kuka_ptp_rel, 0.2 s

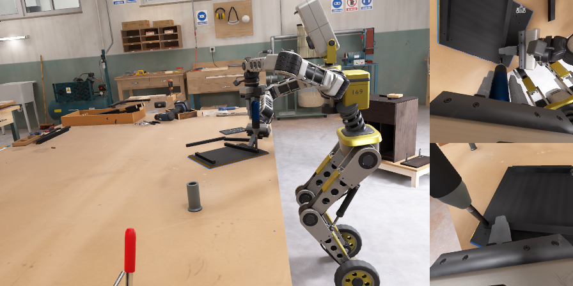R joints 73 18 -100 105 -150 34 51, 417 140 37, 36 74 -57, 90 -44 0, 0. L joints 121 43 -108 111 -67 86 17, 395 162 198, 0 0 -100, -72 -69 0, 34. Torso joints 308. Base. Camera 317 1846 521, 15 -95 -26, -99 -13 -8

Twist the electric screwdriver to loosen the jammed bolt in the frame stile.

R: PTP_REL {A1 -0.19, A2 0.07, A3 0.01, A4 0.03, A5 -0.27, A6 -0.03, A7 0.05}
L: PTP_REL {A1 1.63, A2 -0.49, A3 -2.16, A4 0.06, A5 0.93, A6 -1.43, A7 22.23}
L: GRIP(0.0)
SET_torso({t1 1.2})
